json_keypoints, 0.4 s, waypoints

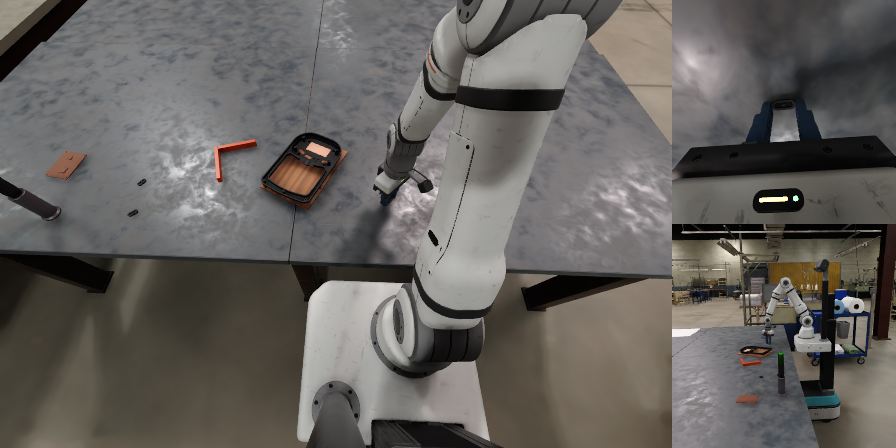R 428 19 15, 0 0 -100, -73 68 0, 28. Base. Camera -12 153 658, 48 2 -88, 4 -100 0
{"arm": {"points": [427.6, 19.5, 135.1, 445.2, 2.8, 15.1, 410.1, 35.3, 15.0]}, "base": [0.0, 0.0, 0.000]}

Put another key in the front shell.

{"arm": {"points": [433.8, 28.0, 163.2, 449.4, 12.0, 43.3, 418.2, 43.2, 43.2]}}
